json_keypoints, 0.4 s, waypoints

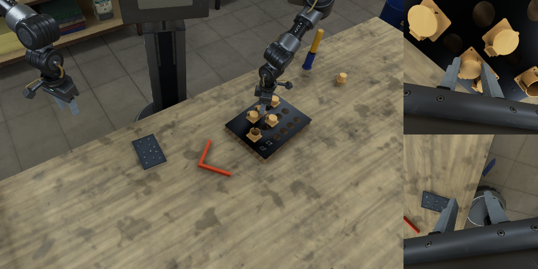R 510 -380 267, 0 0 -100, -64 -77 0, 47. L 453 356 68, 1 2 -100, 92 -39 0, 36. Base. Camera 1264 -92 1047, -58 13 -80, 19 98 3
{"right": {"points": [510.2, -380.0, 386.6, 531.8, -354.1, 266.7, 488.8, -405.3, 266.6]}, "left": {"points": [452.0, 354.3, 188.4, 478.5, 345.5, 68.5, 427.2, 367.0, 68.4]}, "base": [0.0, 0.0, 0.000]}

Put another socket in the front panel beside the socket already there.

{"right": {"points": [509.9, -379.3, 386.4, 531.6, -353.3, 266.6, 488.6, -404.6, 266.3]}, "left": {"points": [452.1, 355.9, 184.3, 474.1, 347.4, 64.4, 431.9, 365.1, 64.2]}}
